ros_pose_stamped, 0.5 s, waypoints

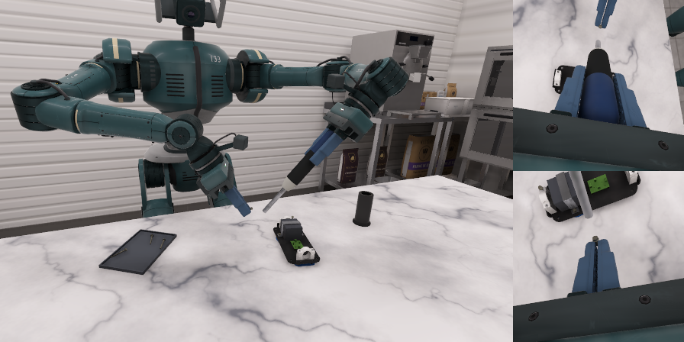R 511 11 96, 20 55 -81, 94 -35 -1, 2. L 558 147 219, -22 -58 -78, -95 31 3, 31. Base. Camera 1051 -213 373, -86 40 -31, 41 91 4
right_pose: {position: {x: 0.5106, y: 0.0107, z: 0.0958}, orientation: {x: -0.783, y: -0.541, z: -0.250, w: 0.178}}
right_gripper: {position: 0.0016}
left_pose: {position: {x: 0.5583, y: 0.1473, z: 0.2189}, orientation: {x: 0.559, y: -0.760, z: 0.181, w: 0.277}}
left_gripper: {position: 0.0306}
base: {forward: 0.0000, left: 0.0000, turn_left: 0.000}

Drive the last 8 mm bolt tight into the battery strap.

right_pose: {position: {x: 0.5145, y: 0.0252, z: 0.0795}, orientation: {x: -0.781, y: -0.542, z: -0.254, w: 0.179}}
right_gripper: {position: 0.0000}
left_pose: {position: {x: 0.5581, y: 0.1474, z: 0.2196}, orientation: {x: 0.559, y: -0.760, z: 0.182, w: 0.278}}
left_gripper: {position: 0.0006}
base: {forward: 0.0000, left: 0.0002, turn_left: 0.000}
